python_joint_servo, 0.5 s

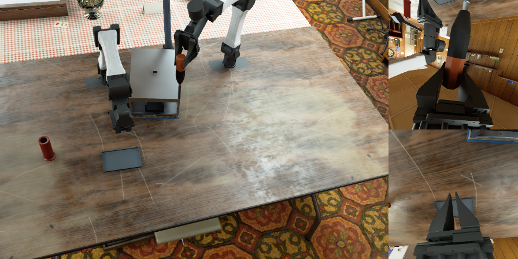R joints 0 24 84 72 90 0, 392 -300 845, 0 -1 -100, 0 100 -1, 11. L joints 56 -5 94 22 103 3, 341 -51 1067, 70 -62 -35, 67 74 3, 34. Camera 1401 -410 2071, -58 25 -78, 29 95 9
right.servo_j([0.003, 0.412, 1.470, 1.264, 1.576, 0.001])
right.gripper.move(0.011)
left.servo_j([0.979, -0.088, 1.635, 0.392, 1.806, 0.053])
left.gripper.move(0.034)

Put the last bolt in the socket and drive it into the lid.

left.servo_j([0.980, -0.083, 1.627, 0.398, 1.825, 0.071])
left.gripper.move(0.024)
